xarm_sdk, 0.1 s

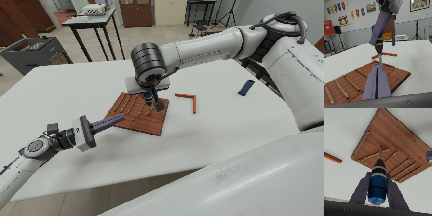R 495 -88 162, 54 -6 -84, 10 100 0, 37. L 457 49 104, 26 -96 -12, -97 -26 1, 2. Base. Head -20 50. Camera 143 -26 492, 60 -22 -77, -34 -94 0
right.set_servo_cartesian([495.0, -87.9, 162.1, -179.7, 33.1, 174.6])
right.set_gripper_position(248)
left.set_servo_cartesian([457.0, 49.3, 104.4, 177.0, -82.9, -71.9])
left.set_gripper_position(11)
base.move(0.0, 0.0, 0.0)
head.move(-19.9, 50.1)

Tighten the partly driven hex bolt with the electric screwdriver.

right.set_servo_cartesian([495.0, -87.9, 159.1, -179.8, 33.1, 174.6])
right.set_gripper_position(182)
left.set_servo_cartesian([456.9, 49.4, 104.5, 177.2, -82.9, -72.0])
left.set_gripper_position(0)
base.move(0.0, 0.1, 0.0)
